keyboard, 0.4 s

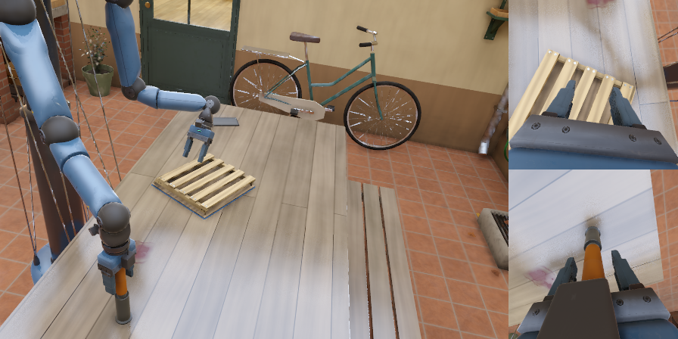R -267 907 793, 0 100 0, -42 0 -91, 62. L -147 888 1444, -24 83 -51, -91 0 42, 60. Base. Camera 1065, 6 54 84, 99 -12 0

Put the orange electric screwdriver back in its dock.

R> r54 w1
